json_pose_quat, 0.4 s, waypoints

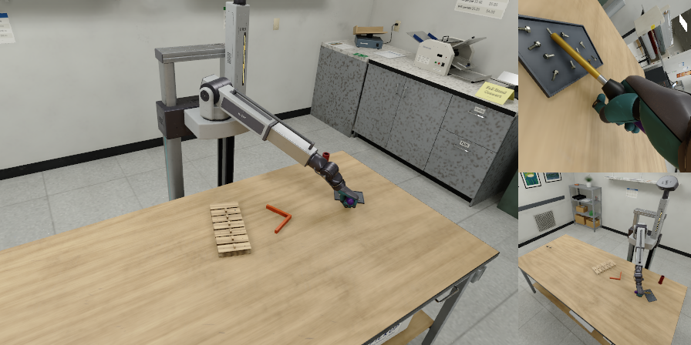R 735 361 765, 27 -13 -95, 47 88 1, 0, tips 36 64 102, 19 32 73, 5 29 74, -8 26 68, -20 27 68. Base. Camera 1591 -749 1815, -69 47 -55, 53 85 6
{"arm": {"position": [0.735, 0.361, 0.765], "rotation": [0.149, 0.238, 0.959, -0.033], "gripper": 0.000, "thumb": [0.036, 0.064, 0.102], "index": [0.019, 0.032, 0.073], "middle": [0.005, 0.029, 0.074], "ring": [-0.008, 0.026, 0.068], "little": [-0.020, 0.027, 0.068]}, "base": [0.000, 0.000, 0.000]}

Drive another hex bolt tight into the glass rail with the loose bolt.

{"arm": {"position": [0.730, 0.365, 0.765], "rotation": [0.148, 0.238, 0.959, -0.032], "thumb": [0.035, 0.066, 0.102], "index": [0.020, 0.030, 0.070], "ring": [-0.008, 0.027, 0.063], "little": [-0.018, 0.028, 0.053]}}
